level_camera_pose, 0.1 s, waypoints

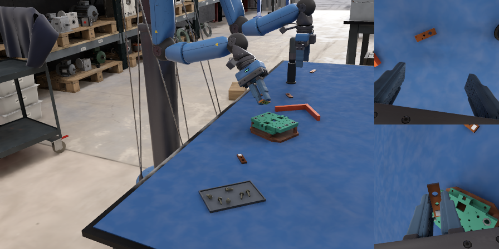R 227 424 1176, 30 71 -64, -76 59 29, 16. L 467 409 1583, 0 100 0, 49 0 87, 94. Base. Camera 559, -2 39 92, 100 6 0
R557606544530571436424559529016 L617602646500600500549500587094 B500500500

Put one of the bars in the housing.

R569608544527587459404527492000 B500500501
